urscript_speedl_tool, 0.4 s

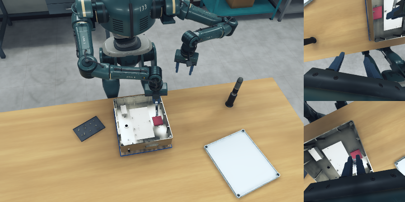R 69 1052 826, 8 100 4, 100 -9 2, 11. L 207 955 952, 0 100 0, -97 0 22, 59. Base. Camera 1978, 3 79 62, 100 -4 0

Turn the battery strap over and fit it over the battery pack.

speedl(in_tool([0.001, 0.004, 0.151, 0.19, -0.05, -0.39]), a=5) # right
rq_move(255) # right
speedl(in_tool([0.000, 0.000, 0.000, 0.00, 0.00, 0.00]), a=5) # left
rq_move(118) # left
set_base([0.000, 0.000, 0.000])
